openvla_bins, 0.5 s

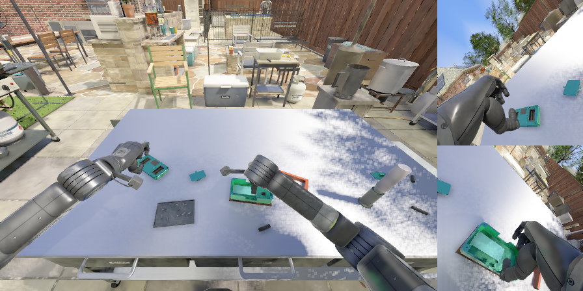R 137 149 638, 12 76 64, 15 -65 74, 30, tips 16 16 107, 16 78 107, 6 43 74, -10 41 66, -21 39 60. L -265 54 580, -1 36 93, -20 91 -35, 17, tips 17 -24 106, 17 -70 108, 6 -43 74, -10 -40 66, -22 -39 60. Base. Head 0 37. Camera 608, 0 -76 -65

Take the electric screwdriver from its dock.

129 121 122 128 128 128 80 128 128 128 128 128 129 128 128 128 128 128 128 128 128 128 128 128 128 128 128 128 47 128 128 128 128 128 128 128 128 128 128 128 128 128 128 128 128 128 128 128 128
